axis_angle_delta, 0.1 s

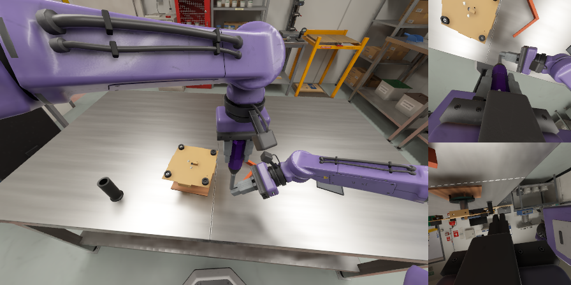R 373 -82 118, -8 89 -45, -100 -9 -1, 3. L 370 -68 297, 0 -1 -100, -1 -100 1, 34. Base. Head -3 45. Camera 132 -4 582, 71 -3 -71, -5 -100 0

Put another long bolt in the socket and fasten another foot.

right position: 0.0 0.0 0.0; gripper: 0.0
left position: 0.0 0.0 -0.1; rotation: 0.00 0.00 -1.00 6.3; gripper: 2.4
base: 0.0 0.0 0.0
head: -0.1 0.0
